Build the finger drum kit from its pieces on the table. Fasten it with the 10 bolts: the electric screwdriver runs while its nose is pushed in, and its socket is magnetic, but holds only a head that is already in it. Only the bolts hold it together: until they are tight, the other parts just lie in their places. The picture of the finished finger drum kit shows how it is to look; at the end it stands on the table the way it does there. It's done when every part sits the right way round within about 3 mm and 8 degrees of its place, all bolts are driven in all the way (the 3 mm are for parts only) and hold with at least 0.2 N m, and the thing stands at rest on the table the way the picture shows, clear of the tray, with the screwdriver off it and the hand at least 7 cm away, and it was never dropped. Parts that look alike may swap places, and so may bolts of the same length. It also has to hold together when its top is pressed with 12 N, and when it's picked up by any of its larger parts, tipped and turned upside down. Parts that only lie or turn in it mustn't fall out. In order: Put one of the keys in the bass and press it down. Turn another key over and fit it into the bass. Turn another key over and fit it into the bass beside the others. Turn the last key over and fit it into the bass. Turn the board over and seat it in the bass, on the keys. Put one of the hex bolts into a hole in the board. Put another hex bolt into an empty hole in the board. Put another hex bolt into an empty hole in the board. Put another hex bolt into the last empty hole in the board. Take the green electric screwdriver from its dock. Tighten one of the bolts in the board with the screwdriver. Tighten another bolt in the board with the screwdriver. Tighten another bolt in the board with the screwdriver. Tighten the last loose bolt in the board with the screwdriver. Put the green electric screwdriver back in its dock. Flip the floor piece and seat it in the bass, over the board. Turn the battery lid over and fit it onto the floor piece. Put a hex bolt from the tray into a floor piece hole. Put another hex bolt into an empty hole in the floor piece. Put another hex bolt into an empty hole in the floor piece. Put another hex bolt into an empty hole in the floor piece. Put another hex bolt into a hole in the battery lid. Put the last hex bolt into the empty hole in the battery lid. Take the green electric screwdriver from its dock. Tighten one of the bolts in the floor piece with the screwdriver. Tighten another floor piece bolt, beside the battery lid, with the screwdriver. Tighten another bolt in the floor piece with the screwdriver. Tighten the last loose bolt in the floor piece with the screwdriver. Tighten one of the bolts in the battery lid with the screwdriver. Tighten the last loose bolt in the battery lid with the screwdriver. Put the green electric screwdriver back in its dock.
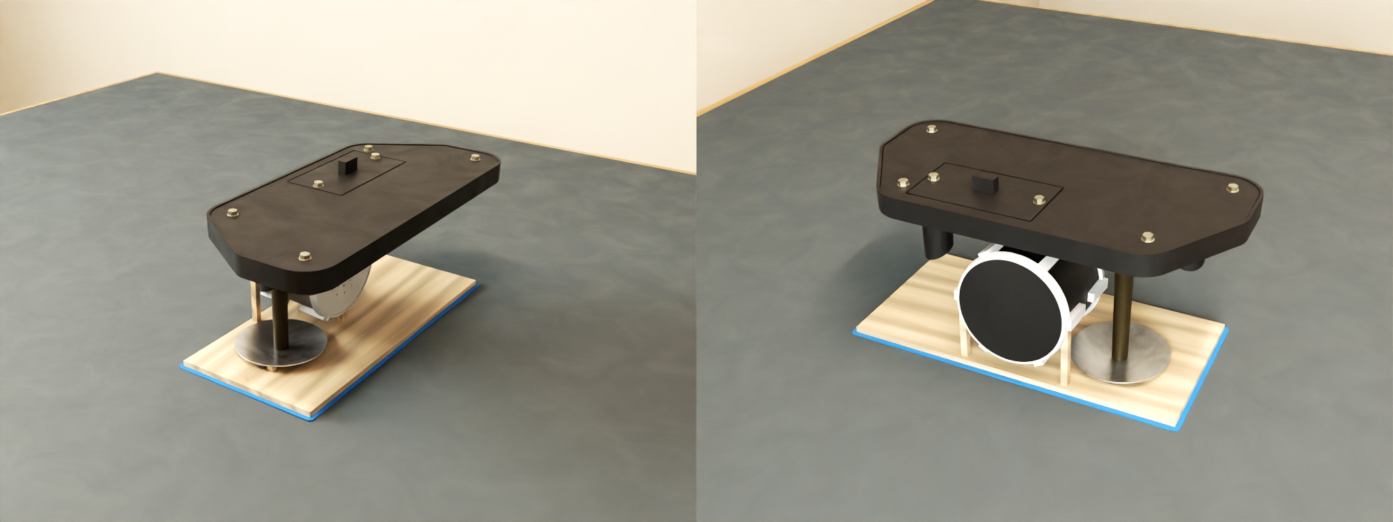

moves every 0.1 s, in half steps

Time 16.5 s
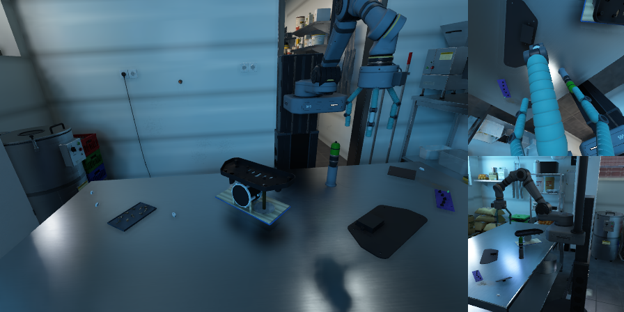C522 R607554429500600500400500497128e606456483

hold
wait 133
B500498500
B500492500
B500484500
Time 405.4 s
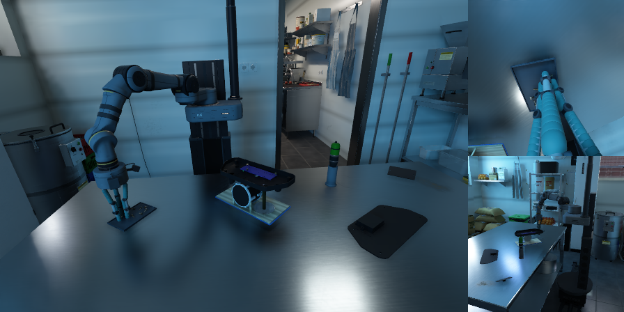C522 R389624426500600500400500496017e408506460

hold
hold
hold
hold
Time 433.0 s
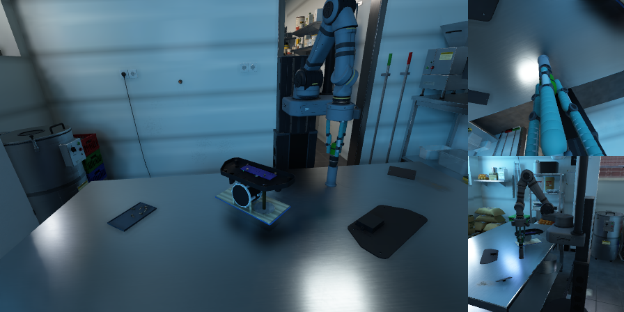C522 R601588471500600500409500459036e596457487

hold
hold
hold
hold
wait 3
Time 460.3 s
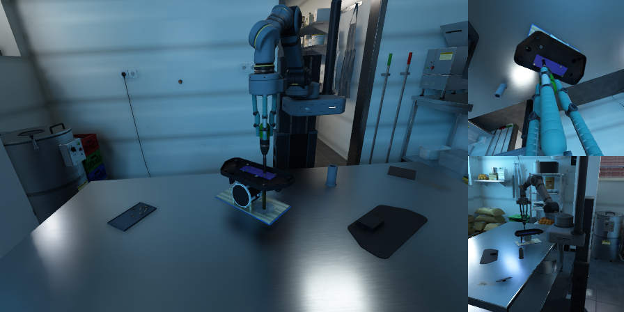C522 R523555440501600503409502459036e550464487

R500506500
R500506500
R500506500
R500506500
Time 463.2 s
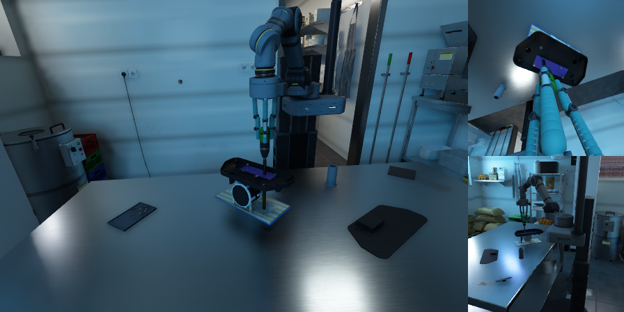C522 R523558440501600503409502459036e550465486

R498508500
hold
R500510498
hold
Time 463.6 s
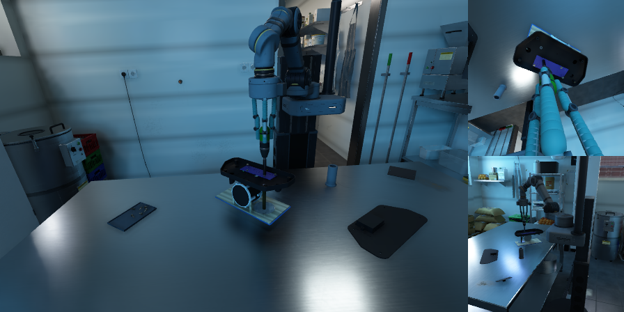C522 R523558440501600503409502459036e550465486

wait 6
R500510498
R502510498
hold
R502510502
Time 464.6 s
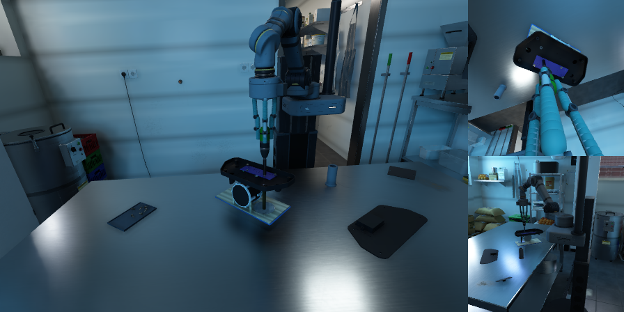C522 R523558440501600503409502459036e550465486

hold
R499510504
R496510503
R494510501
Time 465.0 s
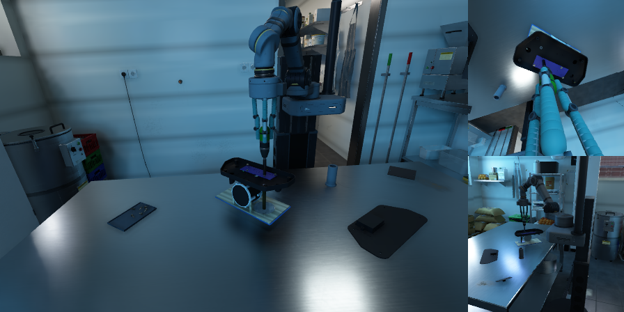C522 R523558440501600502409502459036e550465487

R494510499
R495510497
R499508494
R501508496
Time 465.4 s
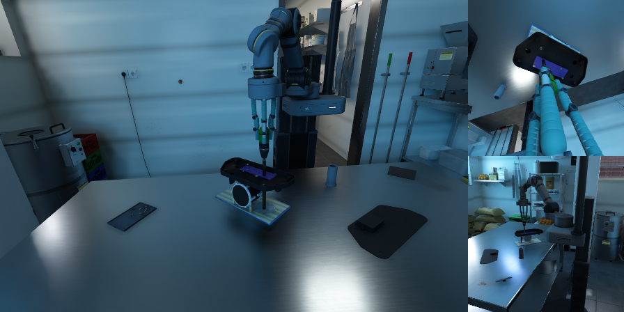C522 R523559439501600503409503459036e549466486

R506508497
R506508499
R506508501
R505510505
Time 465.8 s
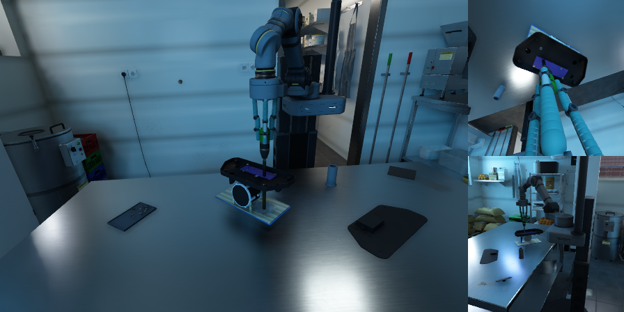C522 R523559439500600503409501459036e550466486

R503508506
R499508506
hold
R498508502
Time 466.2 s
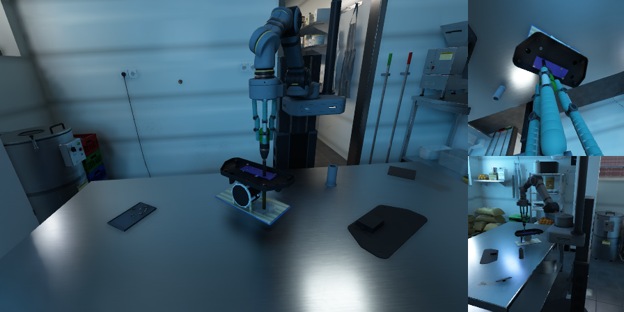C522 R523559440500600502409501459036e550465487

R498510500
R500510500
hold
R502508502
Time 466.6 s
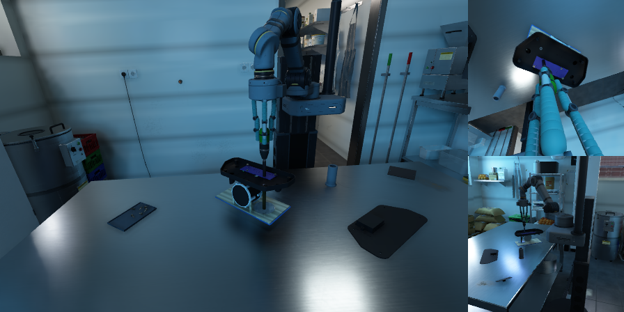C522 R523559440501600502409502459036e550465486

hold
hold
hold
hold
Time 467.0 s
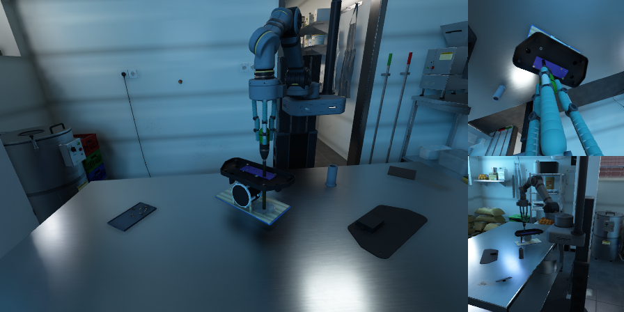C522 R523559440501600502409501459036e550465486

hold
R500508500
R500510500
hold
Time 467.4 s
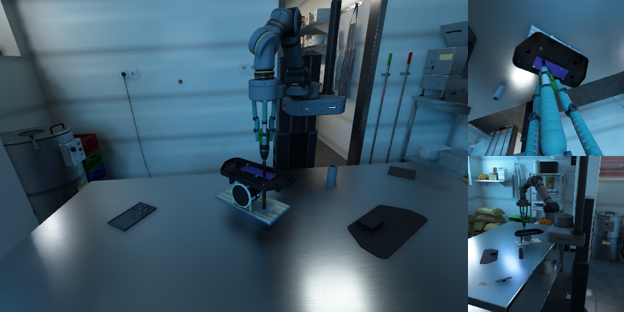C522 R523560440501600503409502459036e550466486

hold
R502508502
R500510502
hold
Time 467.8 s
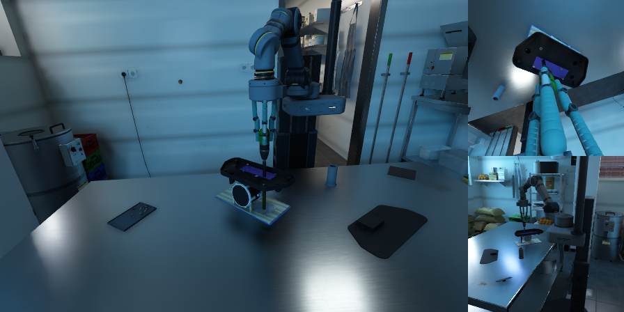C522 R523560440501600502409502459036e550466486

hold
hold
R502510502
hold
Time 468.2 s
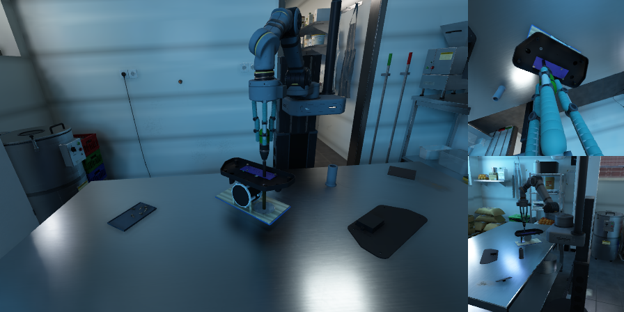C522 R523560440501600502409501459036e550466486

hold
hold
hold
R500510502
hold
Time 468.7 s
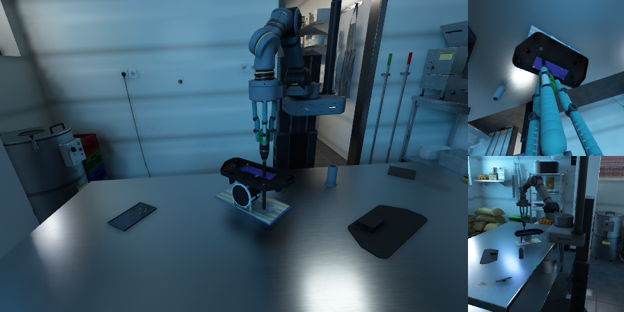C522 R523560440501600502409501459036e550466486

hold
hold
hold
R500506500
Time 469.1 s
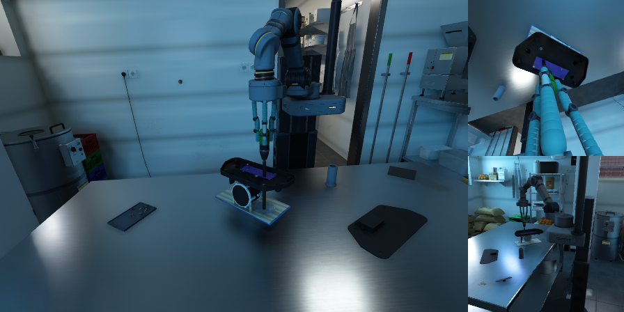C522 R523560440501600502409501459036e550466486

R500498500
R500494502
hold
R500506502
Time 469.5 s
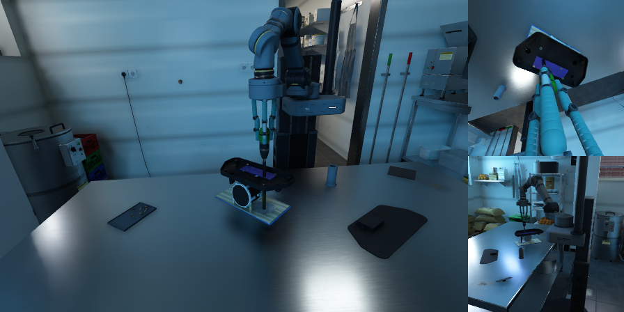C522 R523559440501600502409502459036e550465486

R500514502
R500516500
R500512500
hold
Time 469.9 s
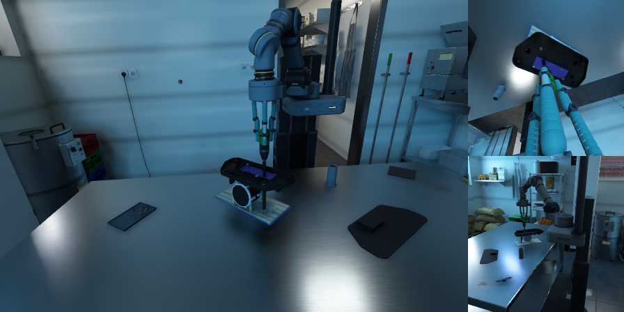C522 R523560440501600502409502459036e550466486

hold
hold
hold
hold
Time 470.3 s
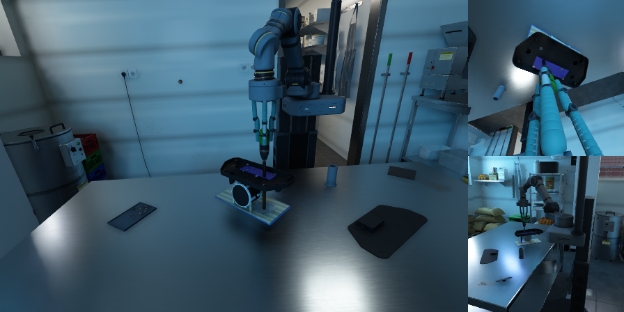C522 R523560440501600502409502459036e550466486

hold
hold
R500500500
R500482500
R499470506
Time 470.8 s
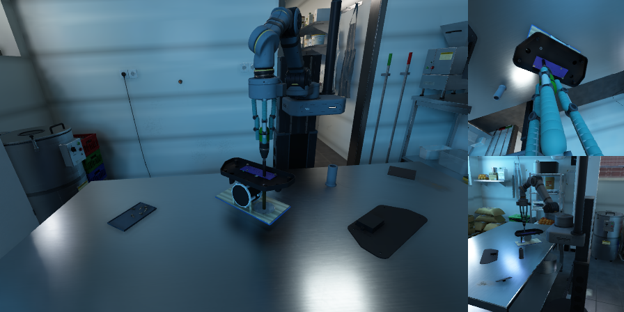C522 R523558440501600503409502459036e550465486

R493460516
R481462536
R467476559
R457488573
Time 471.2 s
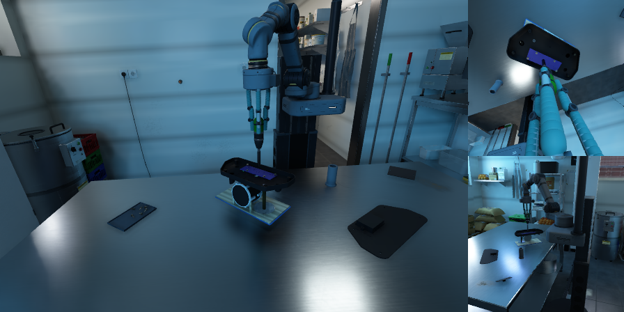C522 R518552449501600502409502459036e549461493

R458496577
R463500572e489484537
R471504561
R482510542
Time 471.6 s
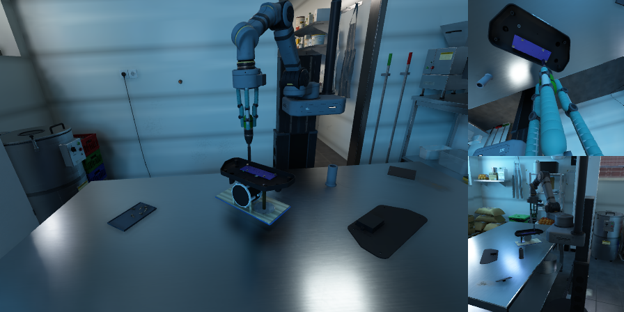C522 R510552464501600502409502459036e546457502

R487516527
R494514511
R498506502
hold
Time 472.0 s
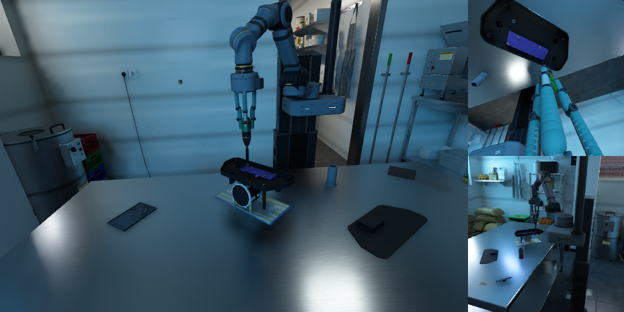C522 R509555466501600503409502459036e545457503

hold
hold
hold
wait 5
R500502500
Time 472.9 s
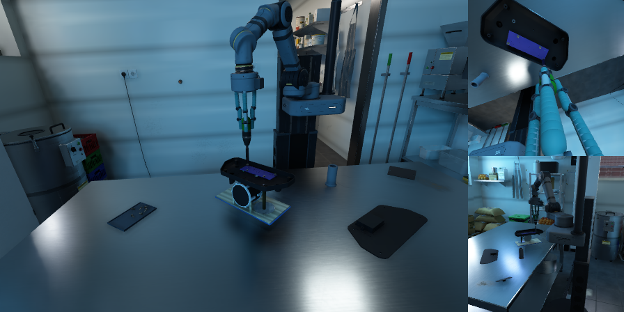C522 R509555466501600503409502459036e545457503

R500506500502500500500
R500508500
R500508500
R502506500
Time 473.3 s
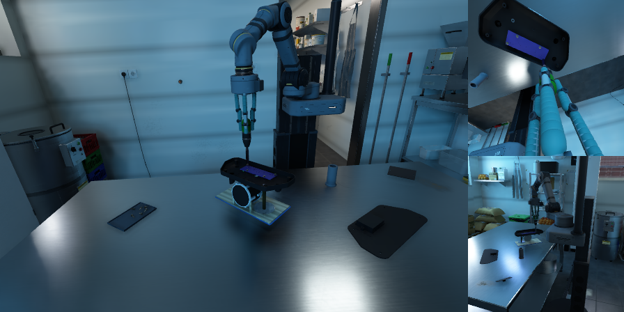C522 R509557466501600504409503459036e544458502

R502506502
R500498502
hold
hold
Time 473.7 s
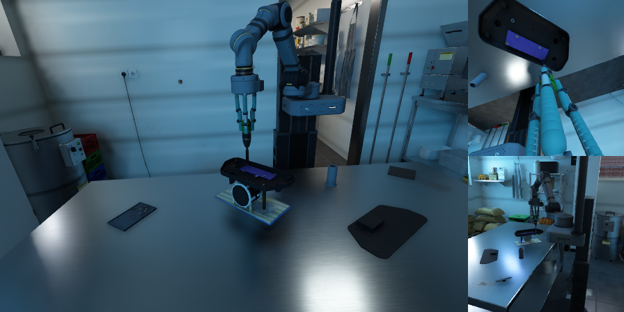C522 R509557466501600504409503459036e544458502

hold
hold
hold
hold
R502500500
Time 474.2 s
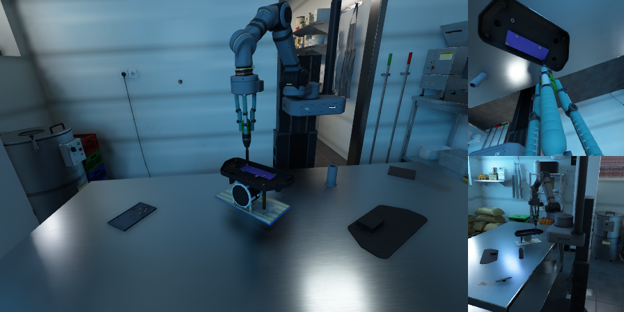C522 R509557466501600504409503459036e544458502

R502504500
R504508499
R504510499
hold
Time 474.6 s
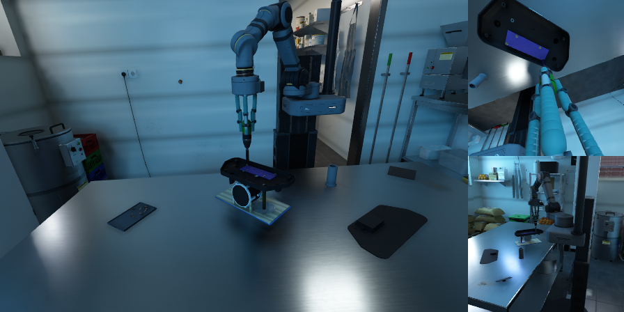C522 R509558466500600504409502459036e545458502

R500506502
hold
R495508507
hold
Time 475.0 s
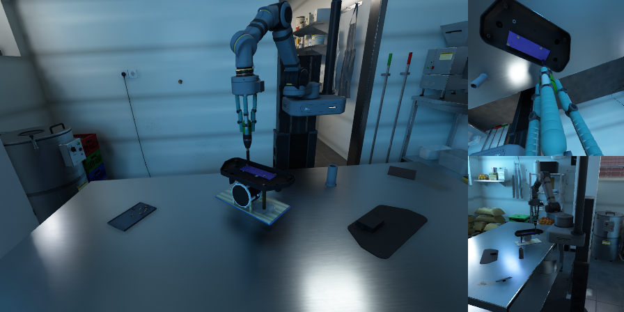C522 R509558466501600502409502459036e544458502

R494508501
R496508499
R498508500
R502508502
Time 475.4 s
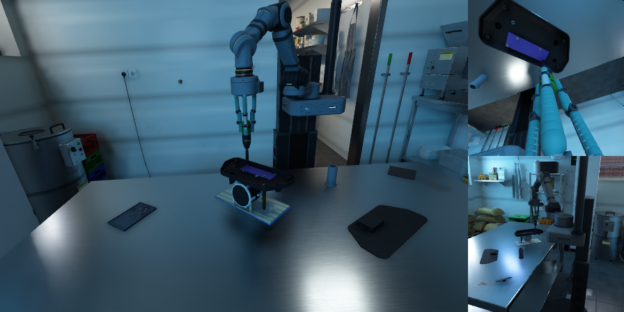C522 R508558465500600503409501459036e544458502

R509508502
hold
R500508510
R502510508
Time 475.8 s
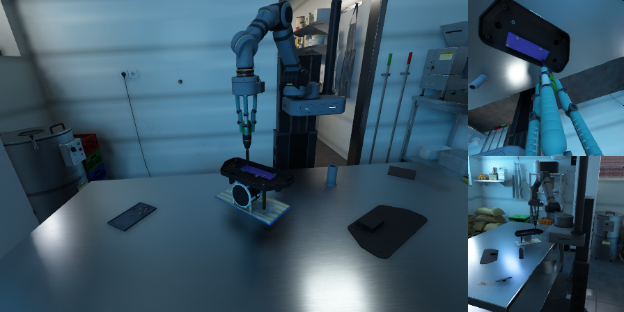C522 R509558466500600502409501459036e545457502

R501510506
hold
hold
R500510502
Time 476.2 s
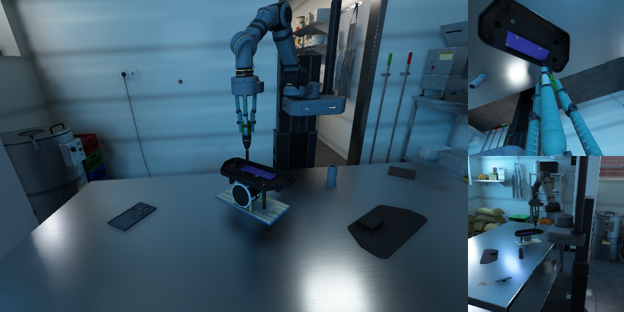C522 R509558466501600503409502460036e544458502

hold
hold
hold
hold
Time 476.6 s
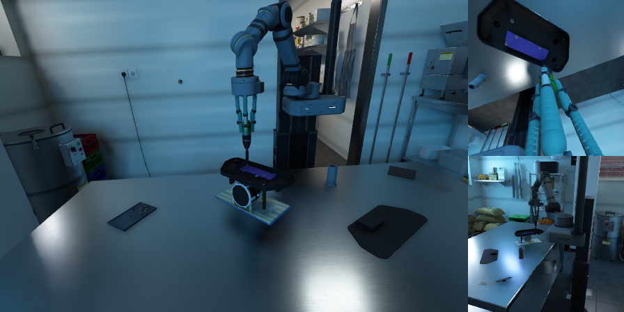C522 R509558466501600503409502459036e544458502

hold
hold
R502506500
R502508500
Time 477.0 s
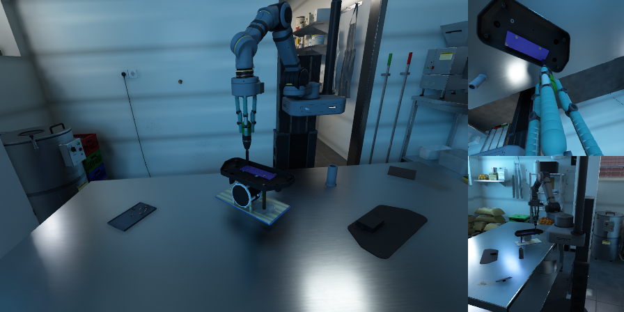C522 R509559466501600503409502460036e544458502

R504508499
R504508501
R505508503
R503508506
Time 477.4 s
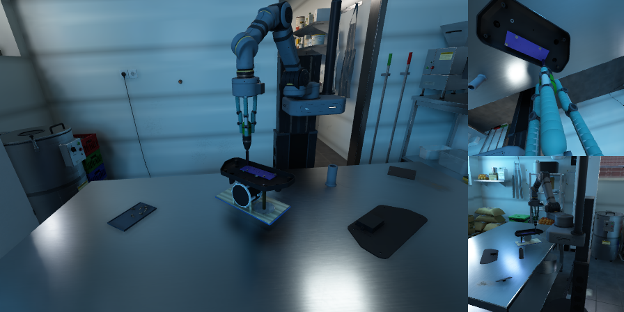C522 R509559466500600503409501459036e545458502

R499508506
R497508505
R496508503
R496510501
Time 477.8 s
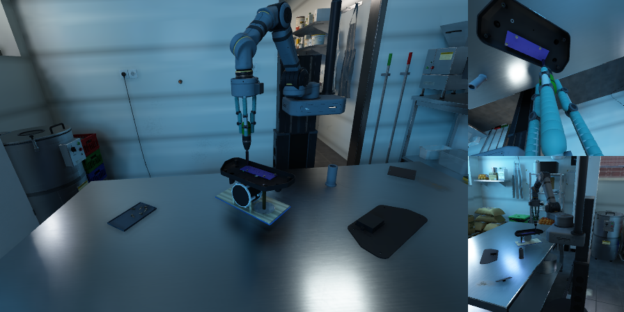C522 R509559466501600503409502459036e544458502

R497508496
R501508496
R503508495
R506508499
